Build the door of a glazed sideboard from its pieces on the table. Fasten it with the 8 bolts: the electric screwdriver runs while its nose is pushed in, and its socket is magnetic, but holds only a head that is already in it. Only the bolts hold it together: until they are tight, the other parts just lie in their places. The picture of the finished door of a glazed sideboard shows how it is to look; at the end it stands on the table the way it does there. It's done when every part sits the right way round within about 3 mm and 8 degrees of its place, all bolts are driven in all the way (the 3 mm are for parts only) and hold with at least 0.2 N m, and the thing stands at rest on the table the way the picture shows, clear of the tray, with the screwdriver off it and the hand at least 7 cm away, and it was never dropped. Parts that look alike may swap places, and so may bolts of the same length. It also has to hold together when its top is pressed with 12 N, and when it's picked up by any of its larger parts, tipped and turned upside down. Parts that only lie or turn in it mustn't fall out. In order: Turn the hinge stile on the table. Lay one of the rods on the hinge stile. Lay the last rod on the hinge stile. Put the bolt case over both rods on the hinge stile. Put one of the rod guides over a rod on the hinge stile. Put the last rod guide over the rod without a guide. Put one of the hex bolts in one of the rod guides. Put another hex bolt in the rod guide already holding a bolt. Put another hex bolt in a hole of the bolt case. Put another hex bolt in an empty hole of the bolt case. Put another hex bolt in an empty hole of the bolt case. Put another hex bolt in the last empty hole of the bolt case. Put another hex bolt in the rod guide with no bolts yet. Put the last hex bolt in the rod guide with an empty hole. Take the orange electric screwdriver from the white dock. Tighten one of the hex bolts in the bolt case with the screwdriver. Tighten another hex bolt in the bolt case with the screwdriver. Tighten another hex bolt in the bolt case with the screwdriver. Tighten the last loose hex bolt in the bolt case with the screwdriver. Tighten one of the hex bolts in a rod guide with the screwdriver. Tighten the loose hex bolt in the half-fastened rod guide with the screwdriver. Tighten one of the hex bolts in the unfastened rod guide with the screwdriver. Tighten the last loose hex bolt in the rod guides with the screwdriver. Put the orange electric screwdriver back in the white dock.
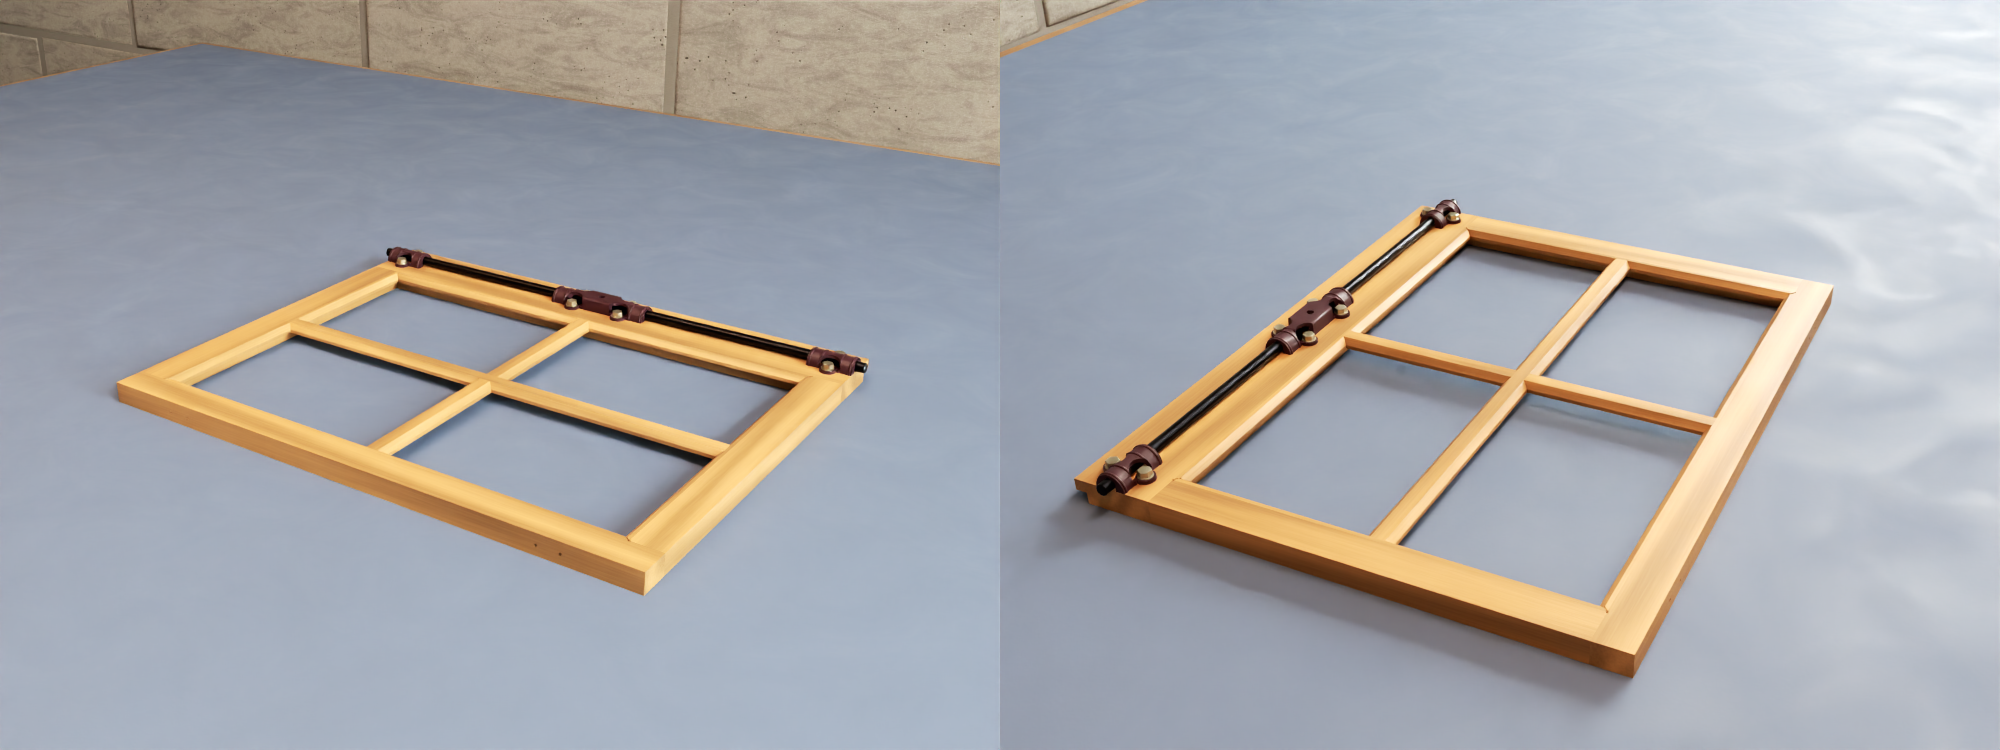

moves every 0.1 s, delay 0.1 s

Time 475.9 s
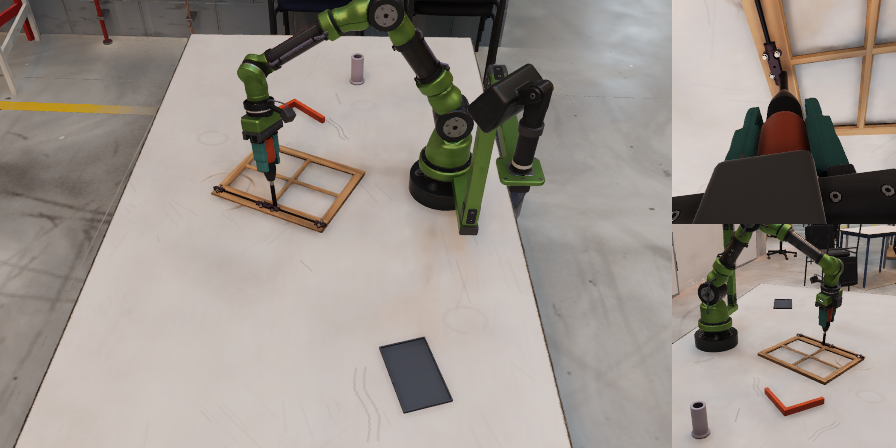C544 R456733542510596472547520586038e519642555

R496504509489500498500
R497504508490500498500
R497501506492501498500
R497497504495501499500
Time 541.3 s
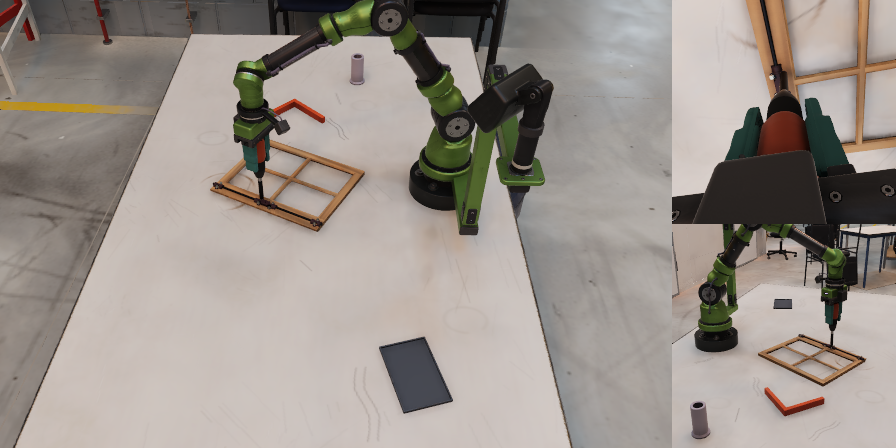C544 R450731541499600499549502587038e521641549

hold
hold
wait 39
R501502500
R501504500
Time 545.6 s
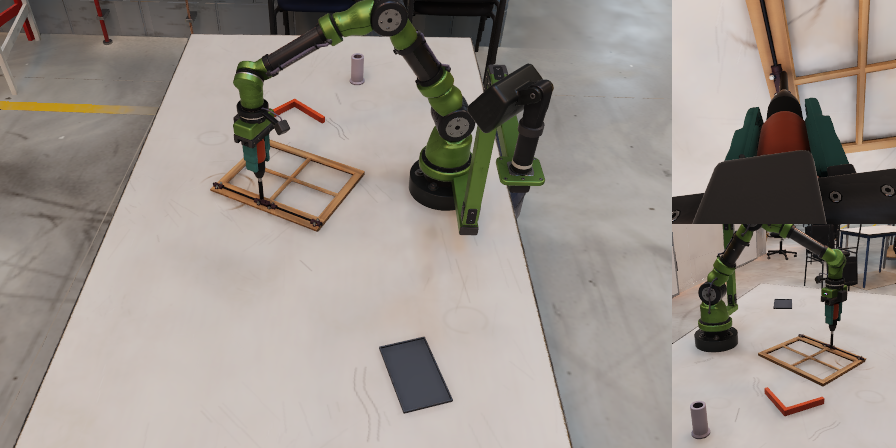C544 R450731541499600499549502587038e521641549

hold
R501504501
R501505501
hold
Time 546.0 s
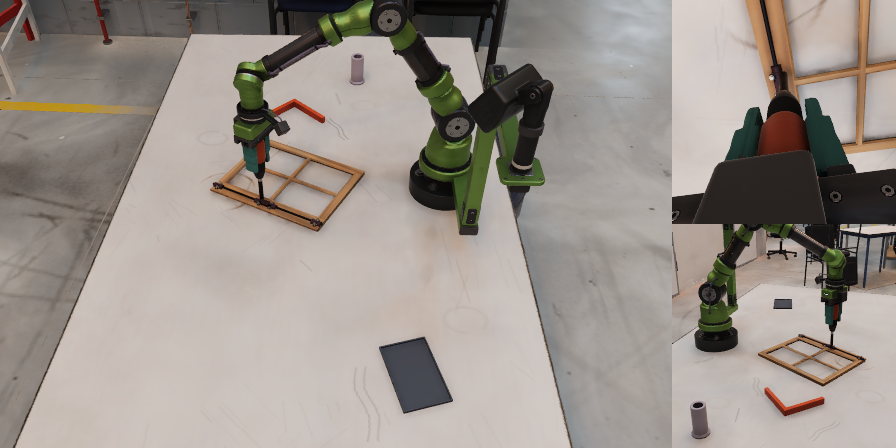C544 R450731541499600499548501588038e521642549

R501505501
hold
R502505501
hold
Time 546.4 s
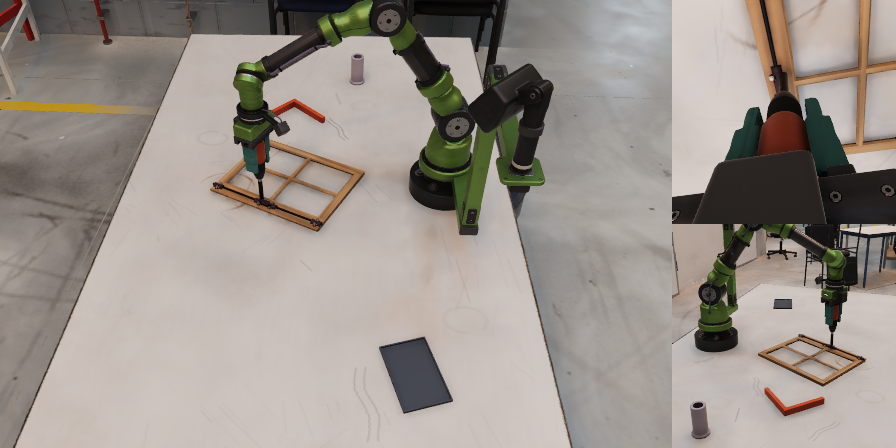C544 R450732541499600499549502587038e521642549

R501506501
hold
hold
hold
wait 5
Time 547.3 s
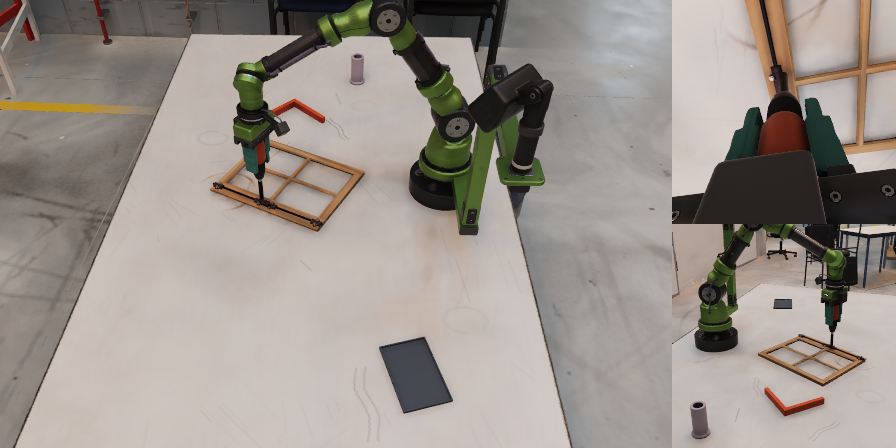C544 R450732541499600499549502587038e521642549

hold
Re498502494
hold
R502506500
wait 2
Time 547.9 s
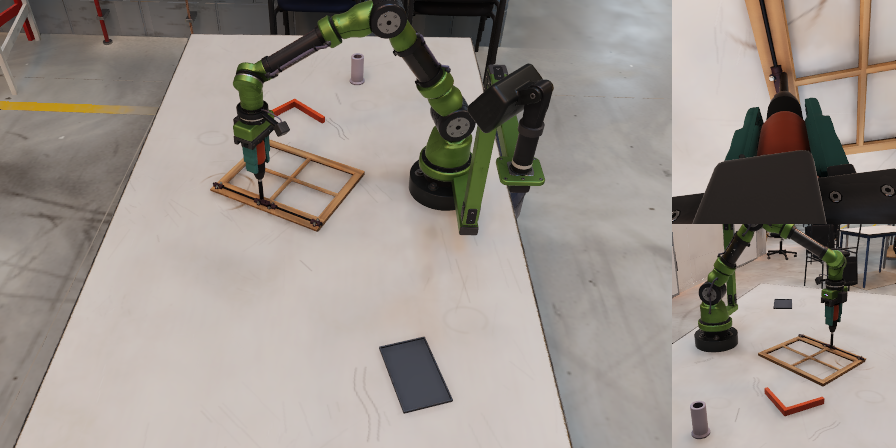C544 R450732540499600499549501587038e521642547

hold
hold
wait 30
R501505501
R500503500
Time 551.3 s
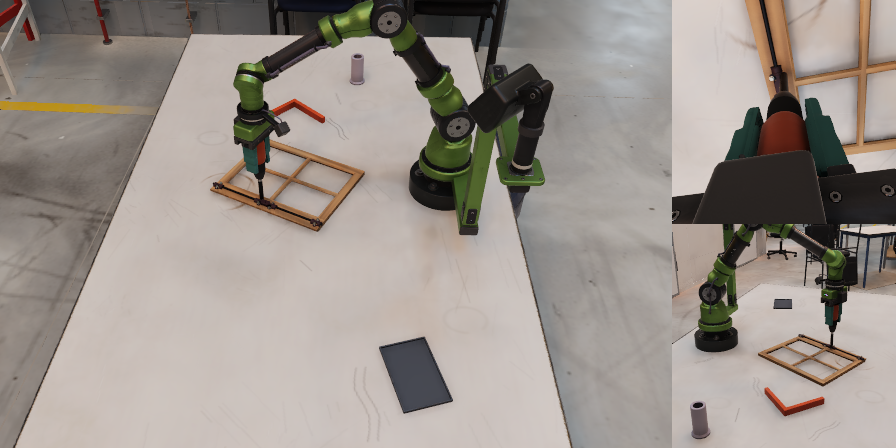C544 R450732540499600499549501587038e521642547

R499501500
R500500500
R500500500
R500499500
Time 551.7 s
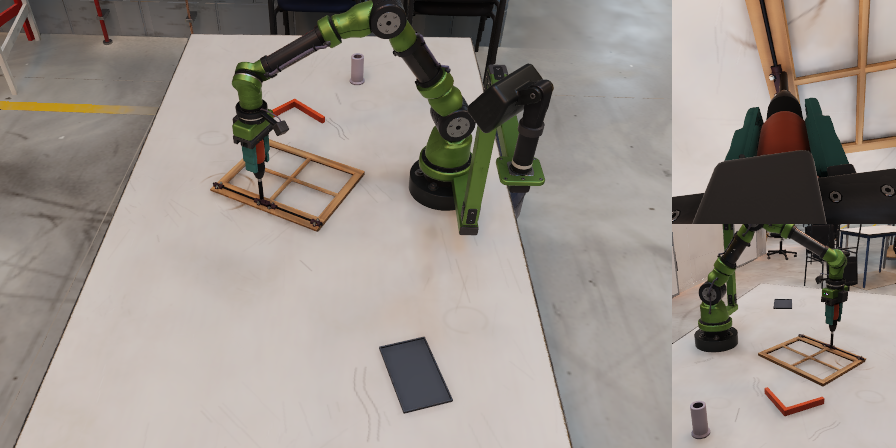C544 R450731540500600499549501587038e521642547

hold
hold
hold
hold
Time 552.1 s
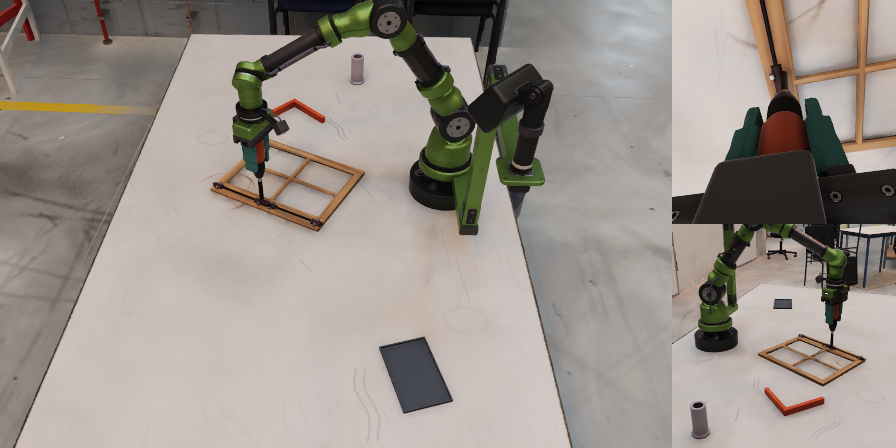C544 R450731540500600499549501587038e521642547

hold
hold
R500500500500498500500
R500500500500491500500
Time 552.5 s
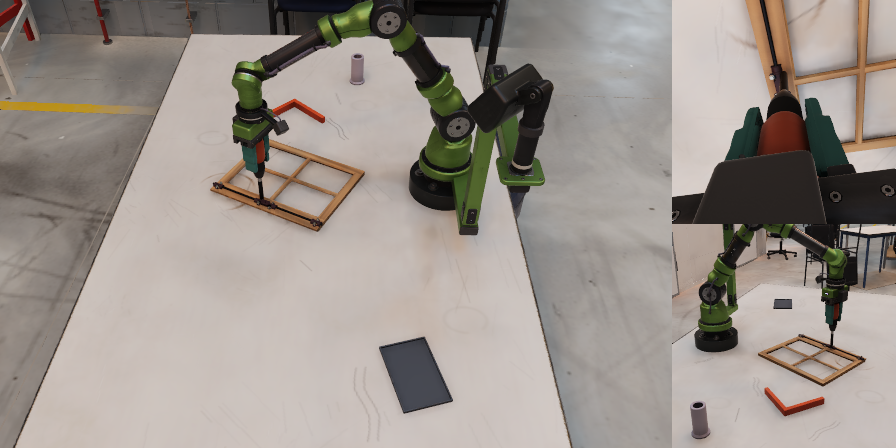C544 R450731540500600499548501588038e521642547

R500500500500485500500
R500500500500482500500
R500500500500481500500
R500500500500481500500
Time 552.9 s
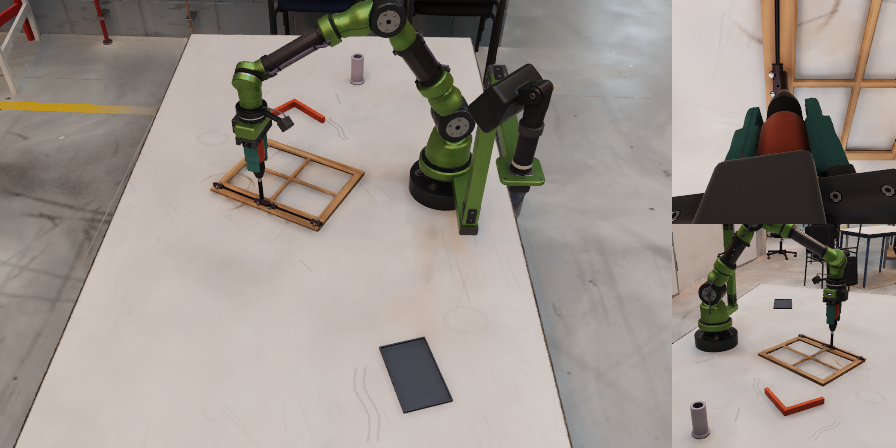C544 R450731540500600499524501597038e521642548

R500500500500482500500
R500500499500482500500
R500500499500481500500
R500500499500481500500
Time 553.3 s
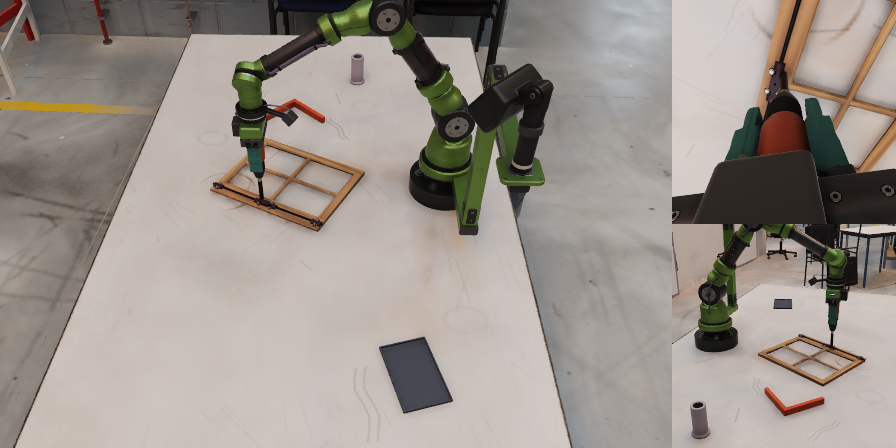C544 R450731540500600500496500600038e521642550

R500500500500482500500
R500500500500482500500
R500500500500484500500
R500500500500490500500
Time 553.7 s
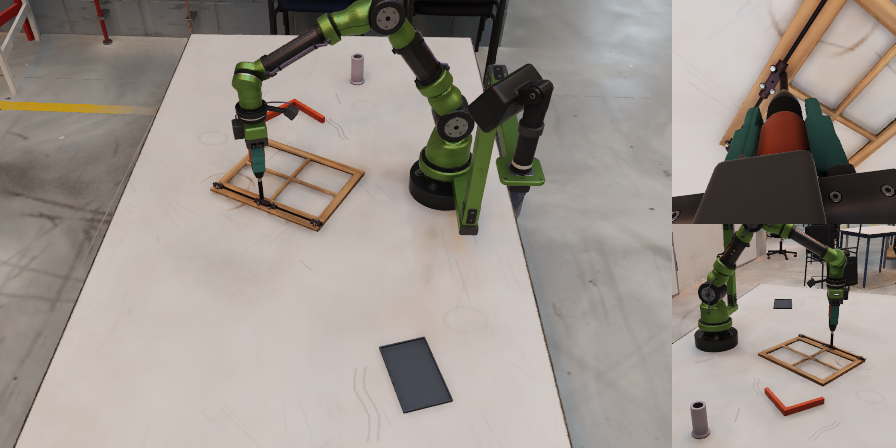C544 R450731540500600500470500596038e520642551

hold
hold
hold
hold
hold
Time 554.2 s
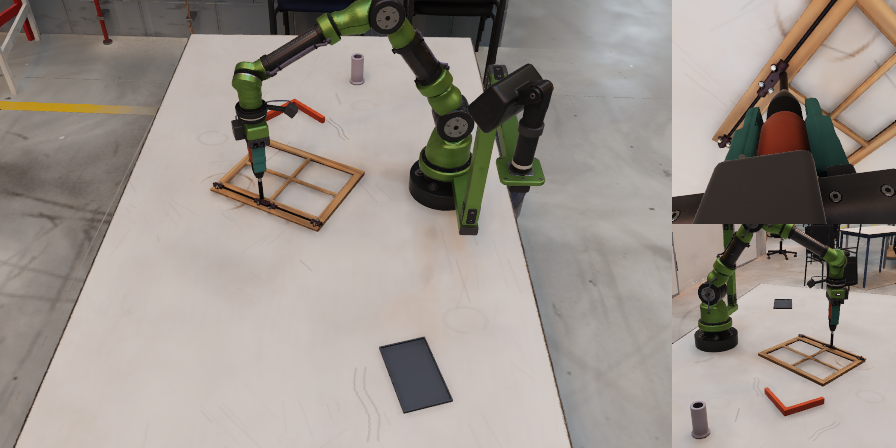C544 R450731540500600500467500595038e520642551

hold
hold
hold
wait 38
R500500500500497500500
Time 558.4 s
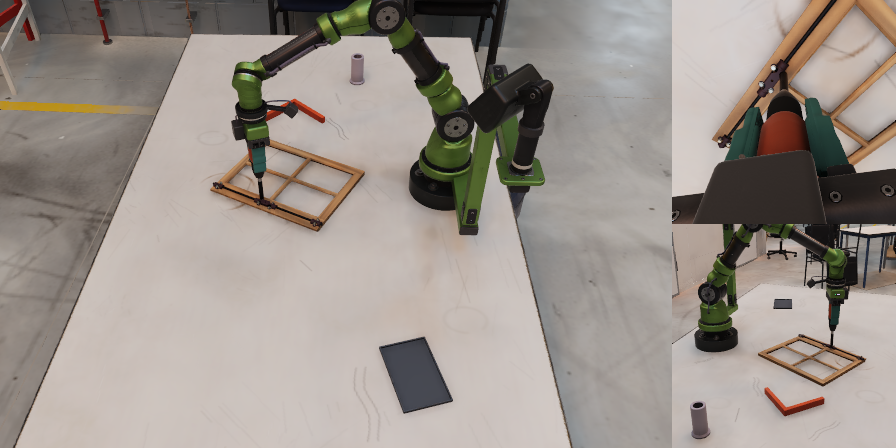C544 R450731540500600500467500595038e520642551

R500500500500490500500
R500500500500484500500
R500500500500483500500
R500500500500482500500
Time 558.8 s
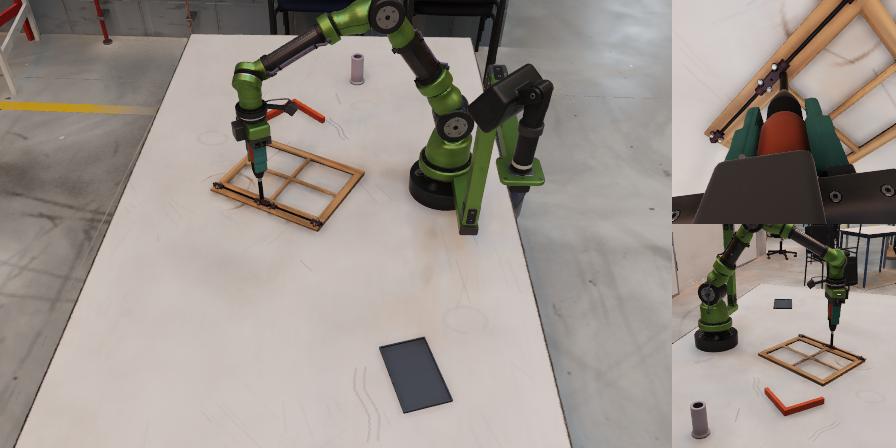C544 R450731540500600500452500588038e520642552

R500500499500482500500
R500500500500482500500
R501500500500482500500
R501500500500482500500
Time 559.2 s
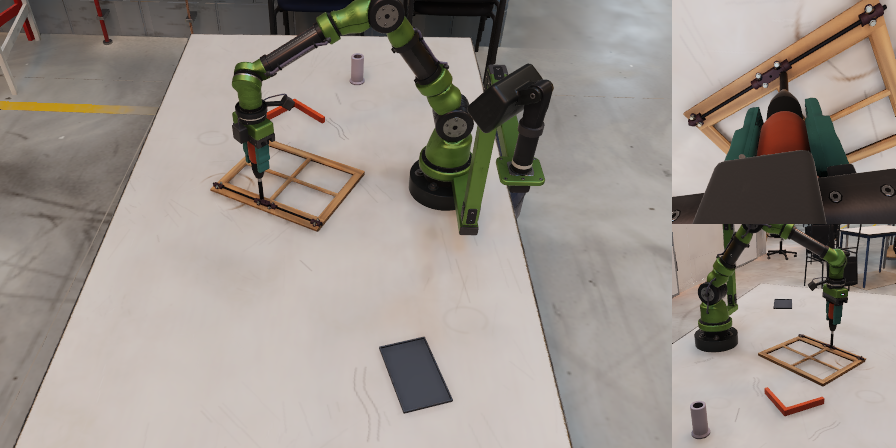C544 R450731540500600500430500572038e520642553

R500500500500482500500
R500500500500482499500
R500500500500483500500
R501500499500483500500
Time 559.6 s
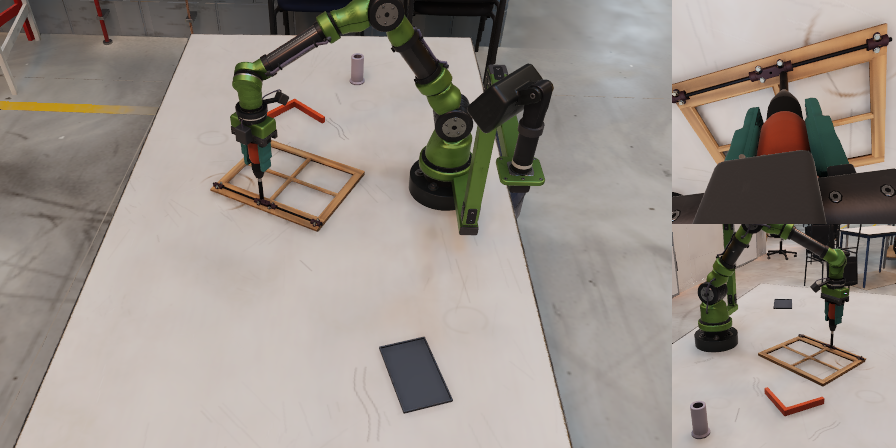C544 R450731540500600500414500550038e520642555

R501500500500482500500
R500500500499482499500
R500500500500482499500
R501500499500482500500
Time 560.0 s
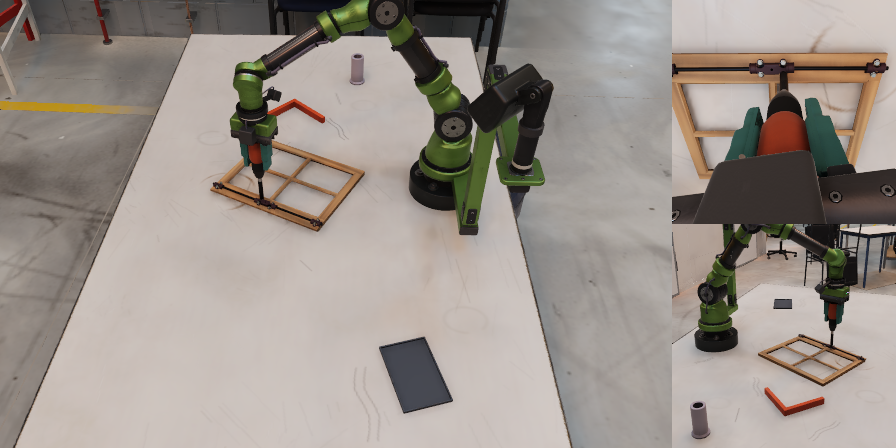C544 R450731540500600500403500526038e520642556

R501500500500482500500
R501500500500482499500
R500500500500482499500
R501500500500483500500
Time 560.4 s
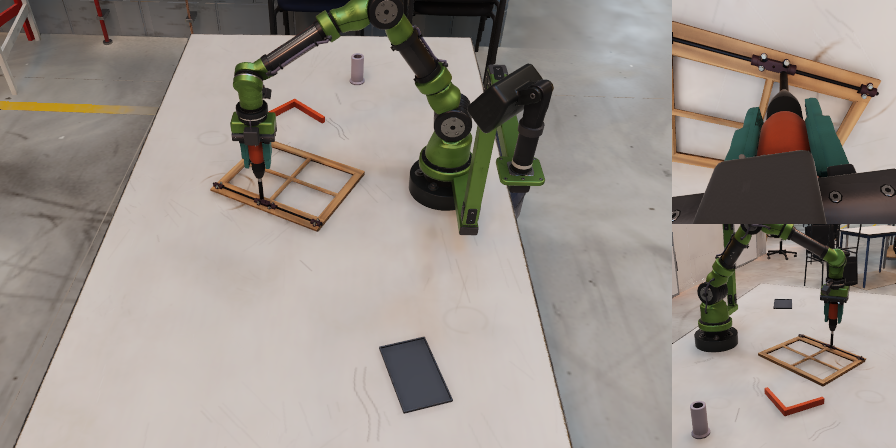C544 R450731540500600500400500498038e520642557

R501500500499483500500
R501500500500482499500
R500500500500482499500
R501500500500482499500
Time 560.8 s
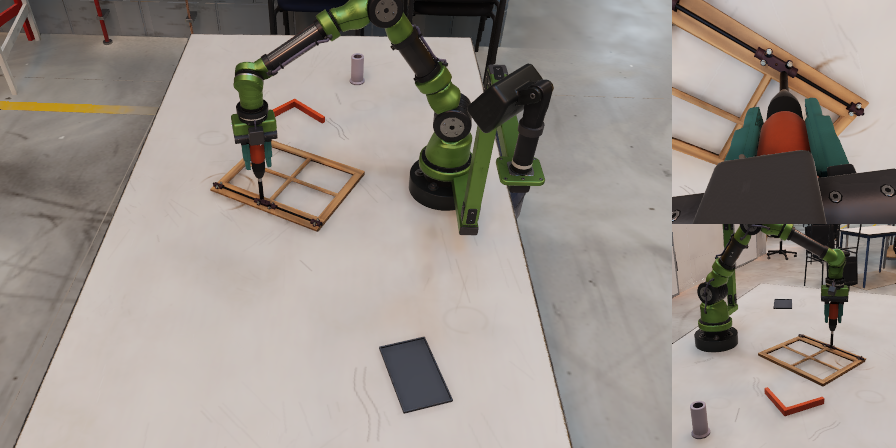C544 R450731540500600500404500472038e520643558

R501500500500482499500
R501500500500482499500
R501500500500483499500
R501500500500483499500
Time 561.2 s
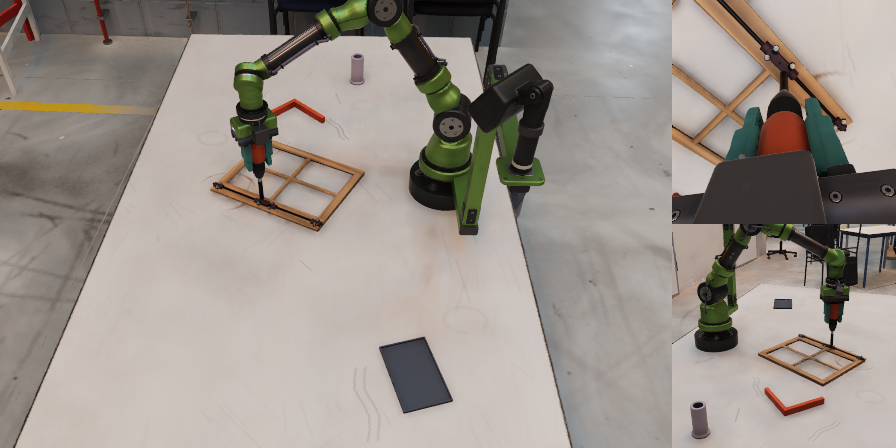C544 R450731540500600500415500447038e519643560

R501500500500482499500
R501500500500482499500
R501500500500482499500
R501500500500482499500
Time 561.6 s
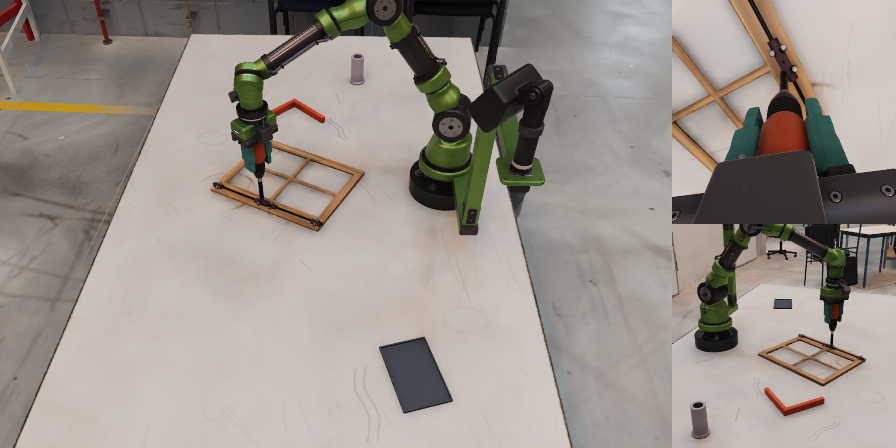C544 R450731540500600500433500426038e519643561

R501500500500482499500
R501500500499482499500
R501500500500483499500
R501500500500483499500
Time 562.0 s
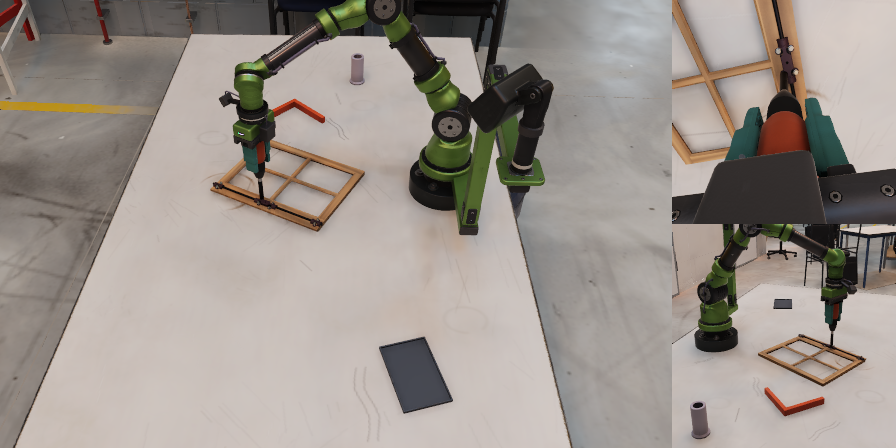C544 R450731540500600500455500411038e519643562

R501500500500482499500
R501500500500485499500
R501500500500492499500
hold
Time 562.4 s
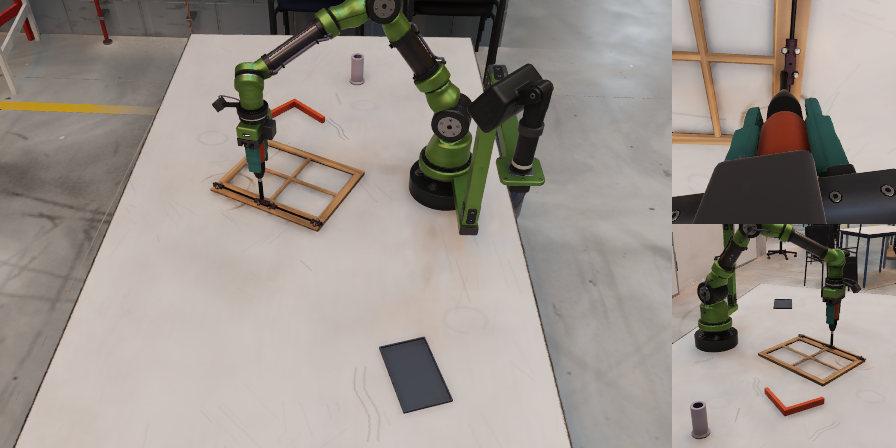C544 R450731540499600500477500403038e519644563

hold
hold
hold
hold
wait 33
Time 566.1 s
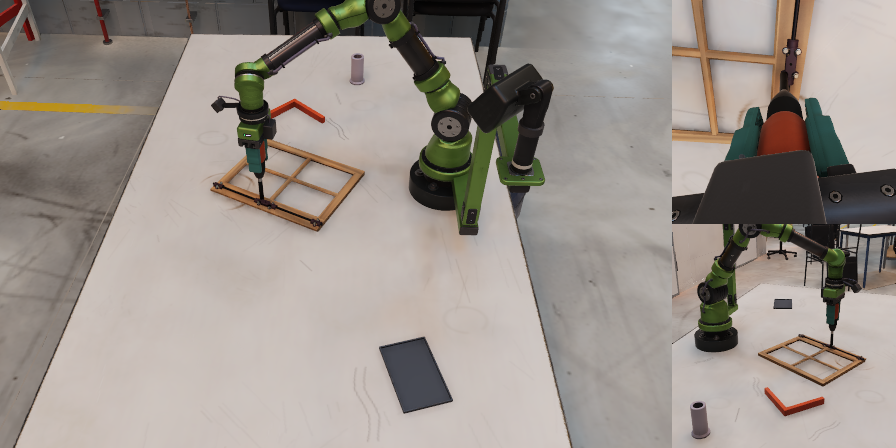C544 R450731540499600500477500403038e519644563

hold
hold
hold
hold
hold
hold
hold
hold
hold
hold
R502500500
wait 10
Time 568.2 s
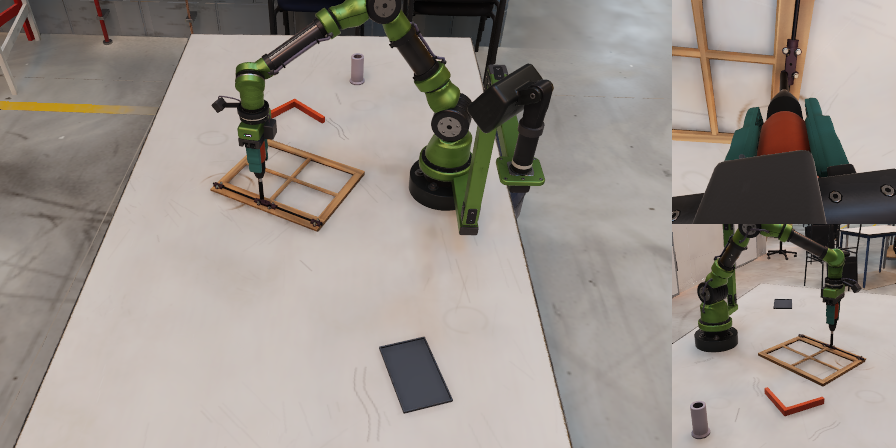C544 R451731540499600500477500403038e519643563

hold
hold
hold
hold
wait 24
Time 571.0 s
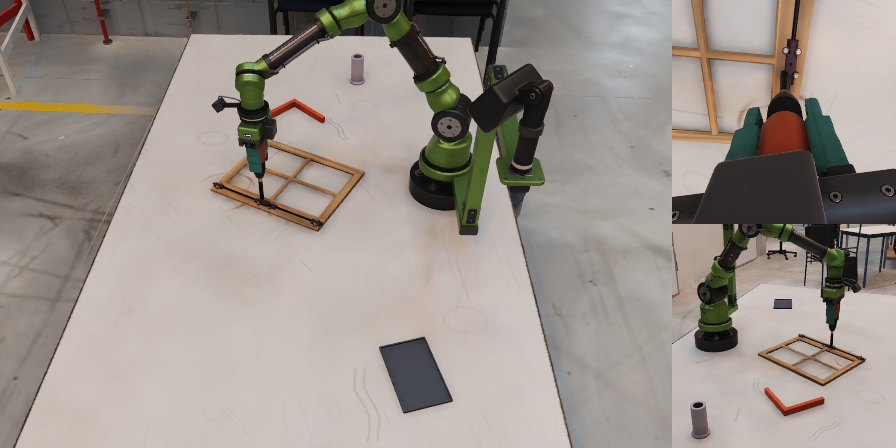C544 R451731540499600500477500403038e519643563

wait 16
R502500500
R504500502498500501500
R507501504496500505500
R508502505495500507500
R509502505495500508500
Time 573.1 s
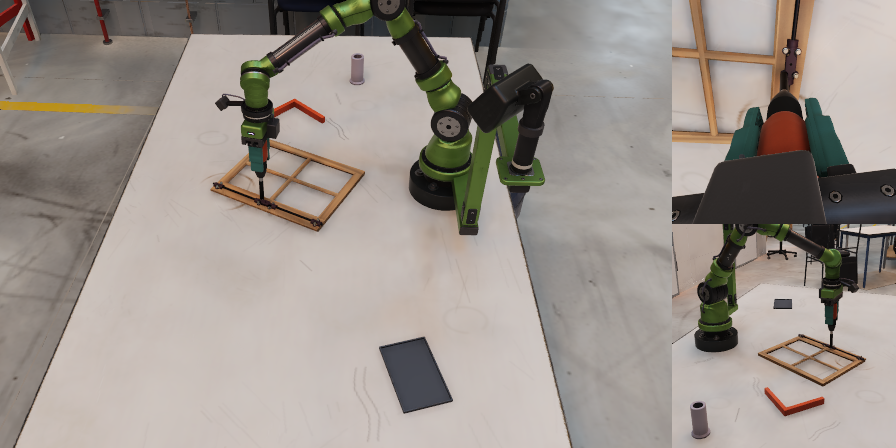C544 R452731541493600496478495403038e525640565

R509502505495500508500
R509503505495500508500
R509503505495500508500
R508503505496500508500
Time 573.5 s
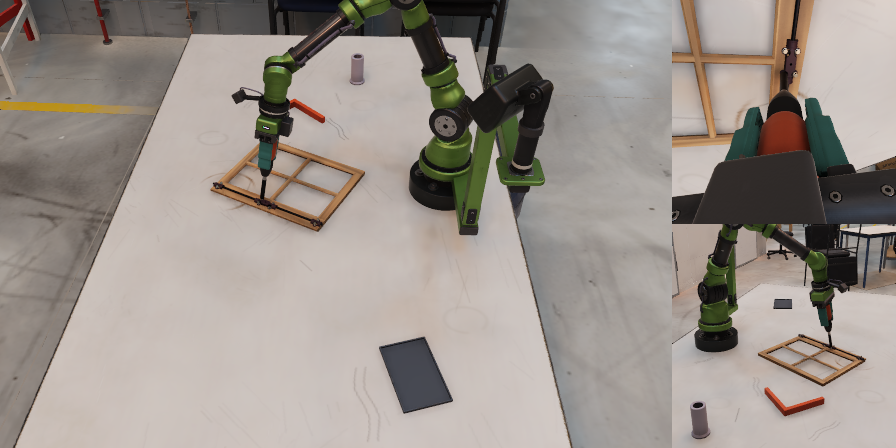C544 R456731544479597487479483404038e534636567

R508504505496500508500e514496509
R508503505496500507500
R507502504496500506500e512499512
R506501503497500506500
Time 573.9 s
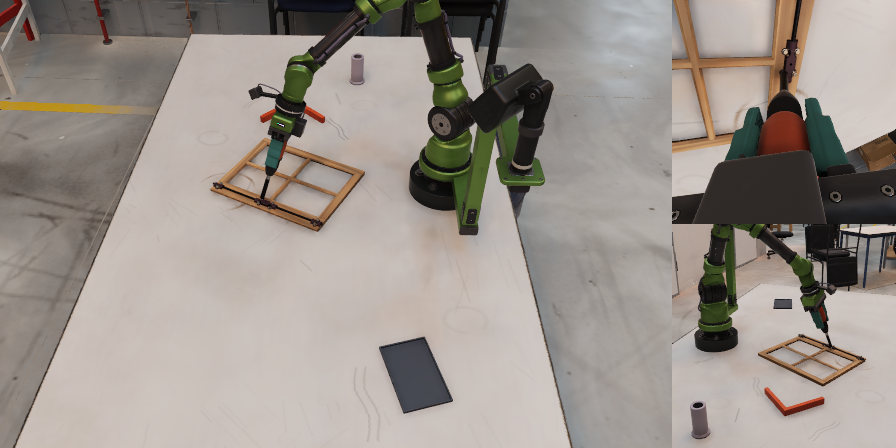C544 R459732546466592480482473405038e541634571

R505497503498500504500
R503493501499500502500
R500491498500502498500e504499499
R498490495503505494500
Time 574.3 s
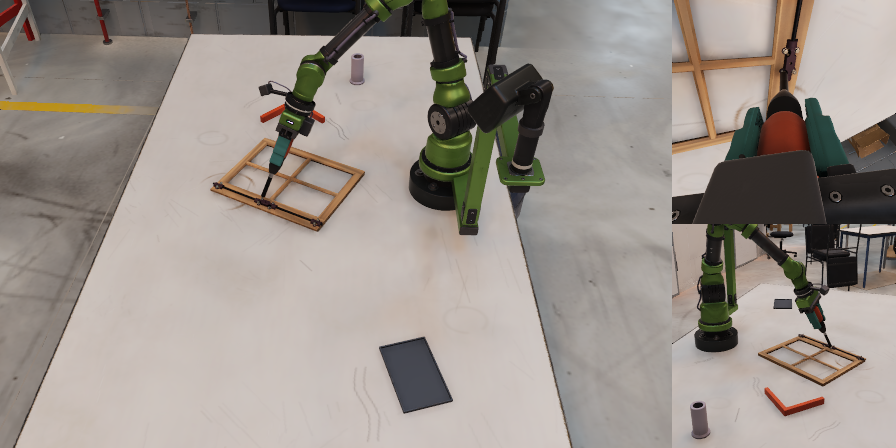C544 R461731546462590478483470406038e544634572

R492489491506509487500e483503491
R487490489509513481500
R486493491509514479500
R488496493508512481500
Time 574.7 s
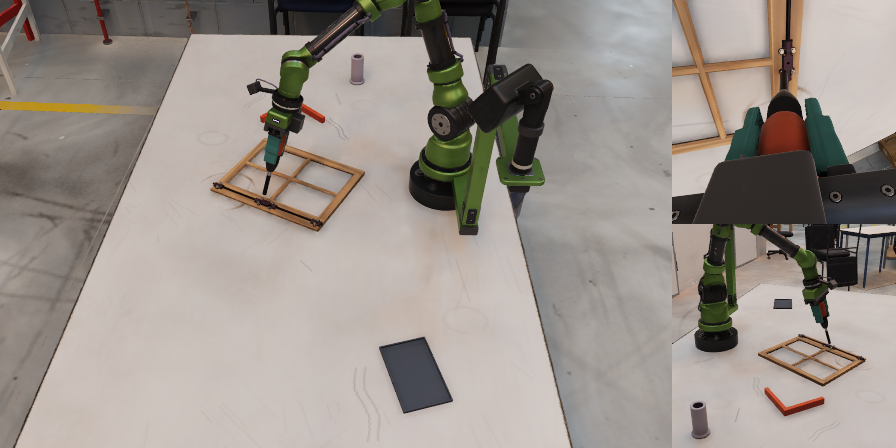C544 R457727542481598492464485408038e532637569

R492499495505509485500
R495499497502506490500
R497499499501503495500
R499499499
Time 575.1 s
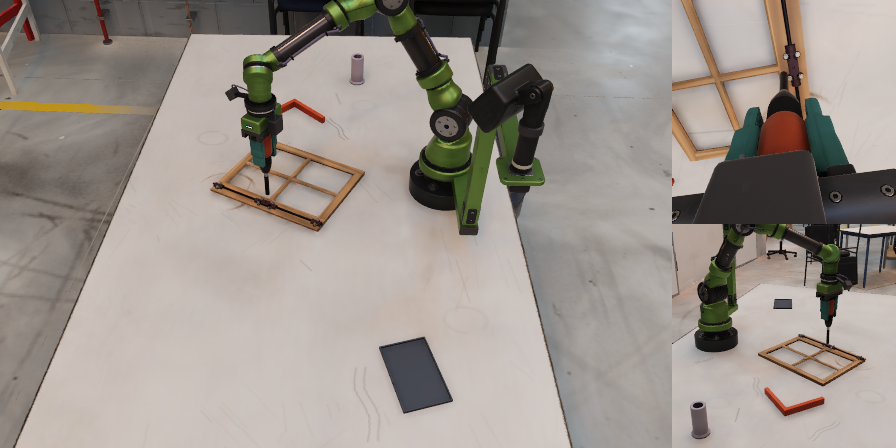C544 R454727541500600499451499413038e521643567

hold
hold
hold
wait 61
R500499500500506500500
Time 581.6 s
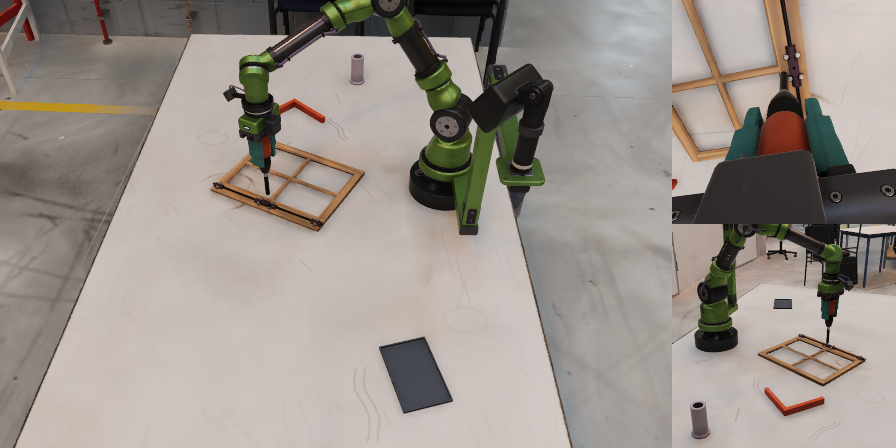C544 R454727540501600500451500413037e521643567

R500499500500516500500
R499499500500525500500
R499500501500529500500
R500500501500532500500
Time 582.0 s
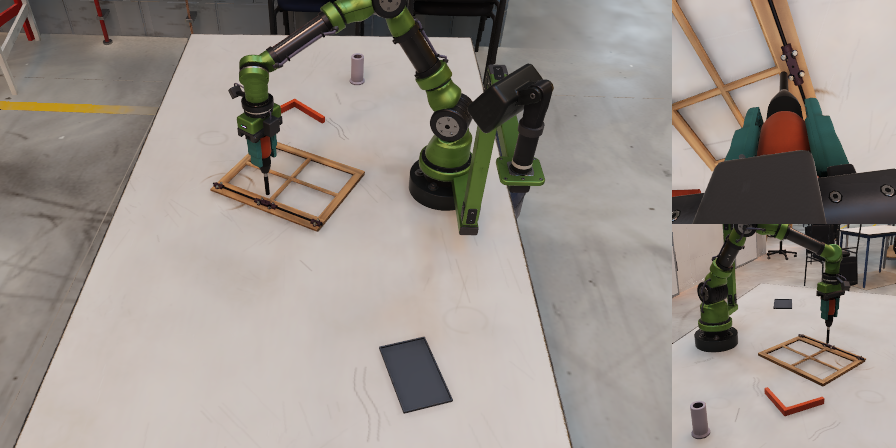C544 R454727541501600499429500429037e522642566

R500499500500535500500
R500499500500537500500
R499499500500540500500
R499499500500542500500
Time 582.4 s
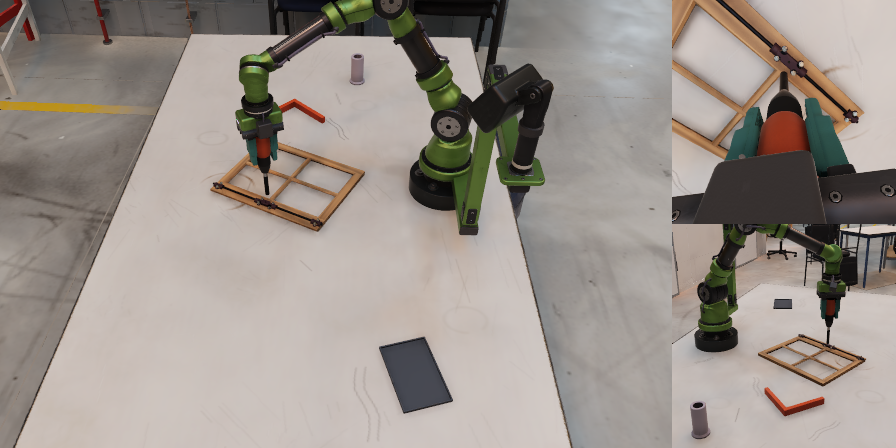C544 R454727541500600499403500475038e523641563

R499499500500544500500
R500499501500546500500
R500499501500548500500
R500499501500549500500
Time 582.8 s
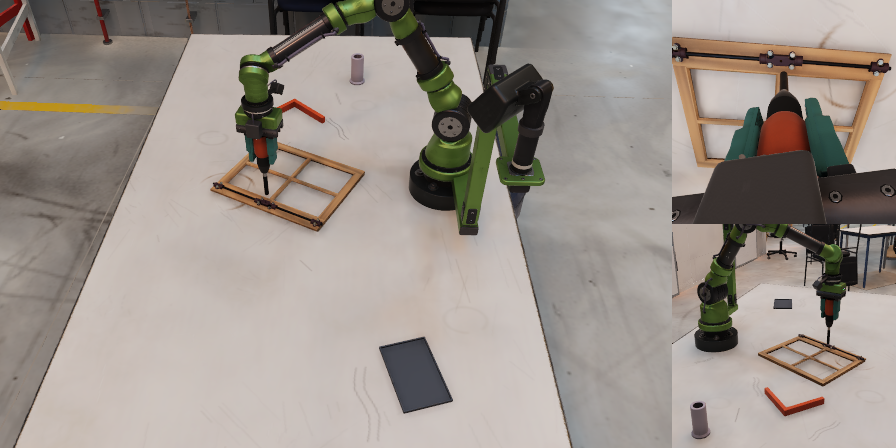C544 R454727541500600499409500541038e523640559

R500500501500550500500
R499500501500551500500
R499499501500552500500
R499498501500553500500
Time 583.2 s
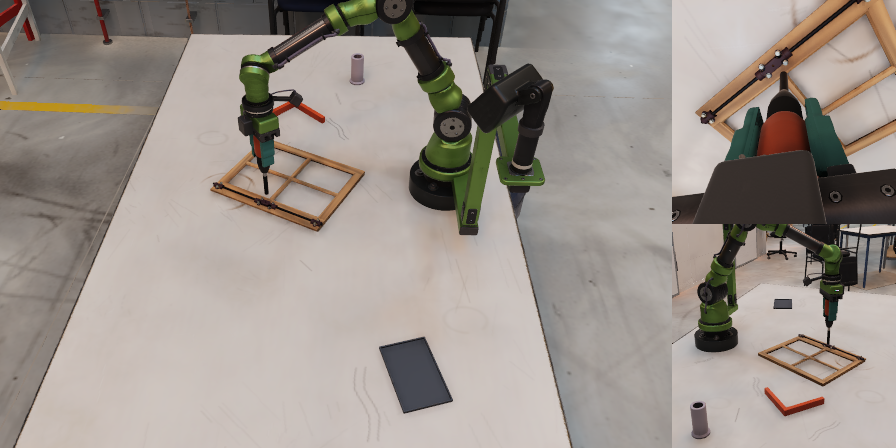C544 R453727541499600499463500593038e524640556

R499498502500553500500e501500496
R500499502500553500500
R500500502500552500500
R500500501500552500500
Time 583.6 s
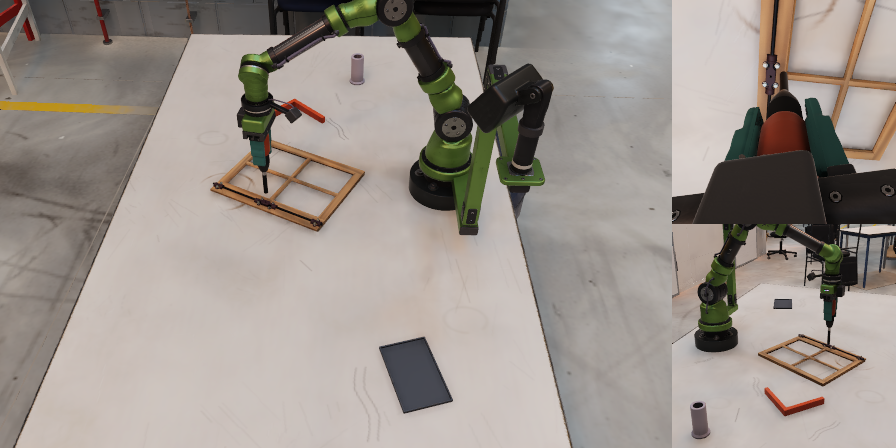C544 R453727542499600500540500592038e524639553

R500499501500552500500
R501499501500551500500
R501498501500549500500
R501499501500548500500
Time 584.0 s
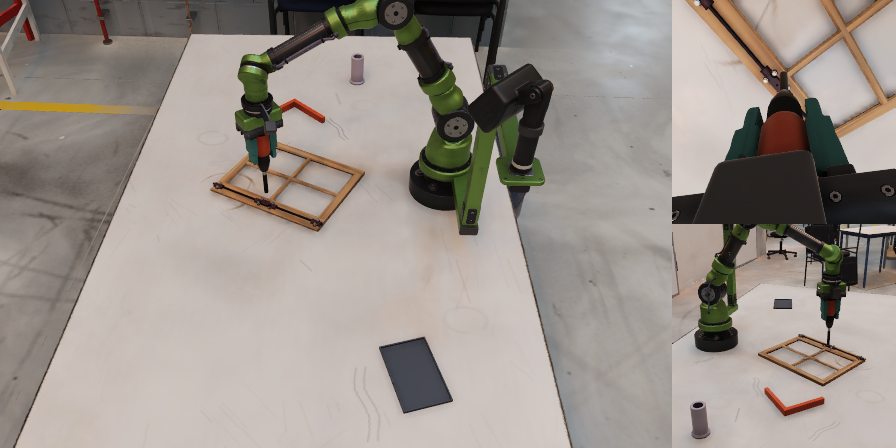C544 R453727542500600501592500538038e525639550

R501499501500547500500
R501499501500545500500
R501499500500543500500
R501499500500541500500
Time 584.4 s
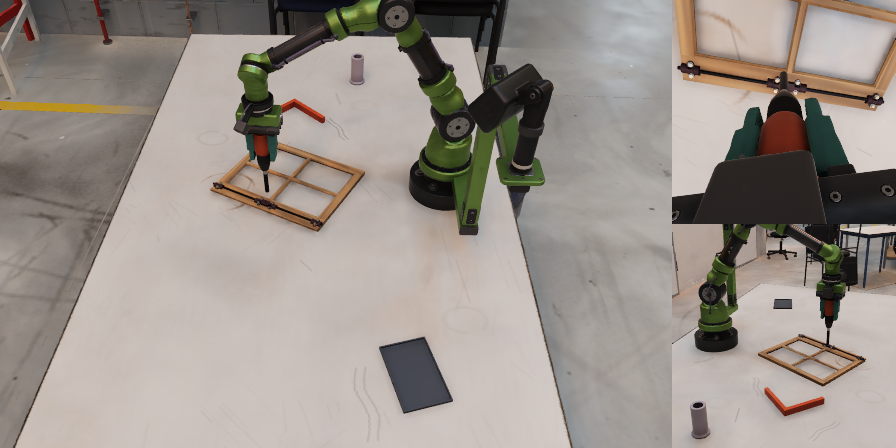C544 R453727543500600500595500470038e525639547

R501500500500539500500
R500500500501536500500
R500499500501533500500
R500499499500529500500
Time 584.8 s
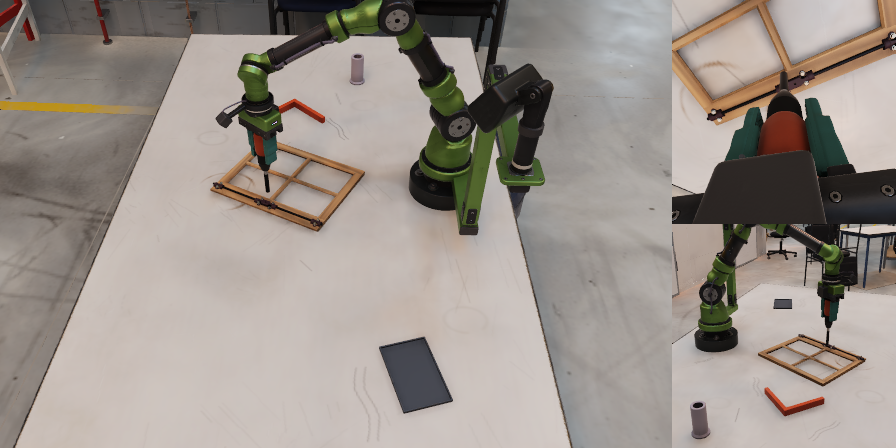C544 R454727543501600501564500424037e525640545

R500499500500526500500
R500499501500519500500
hold
hold
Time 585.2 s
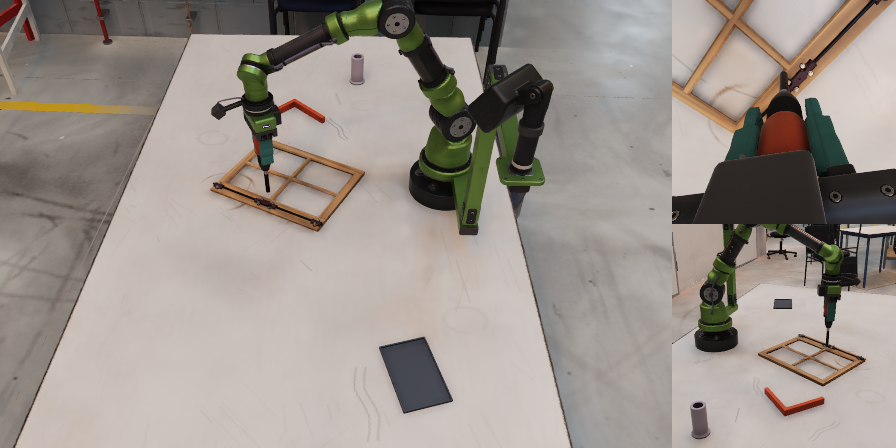C544 R454727543501600500536500407037e525640543

R500499500500500500500
hold
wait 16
R496501497
R491503494
